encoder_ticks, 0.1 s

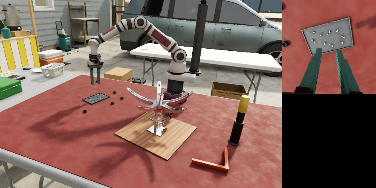R joints 63 47 74 -21 67 48, 219 -456 114, -2 -5 -100, 78 -62 2, 28. Camera 1217 218 557, -86 -32 -40, -36 93 3
2769,2580,2887,1810,2810,2596,28

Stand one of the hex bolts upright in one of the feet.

2781,2582,2912,1818,2762,2496,22
